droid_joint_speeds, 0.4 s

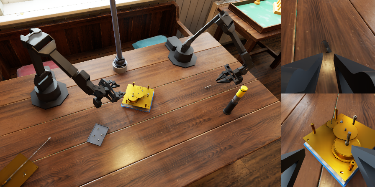R joints 41 6 124 76 48 -116, 267 -98 113, -17 81 -56, 98 21 0, 60. L joints -31 26 103 35 92 -147, 381 528 55, -18 -78 -60, -97 23 -1, 15. Camera 937 -359 1001, -54 31 -78, 42 91 7

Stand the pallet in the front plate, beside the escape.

[0.00, 0.00, 0.00, 0.00, 0.00, 0.00, 0.09, 0.01, 0.00, 0.05, 0.02, -0.05, 0.00, 0.78]
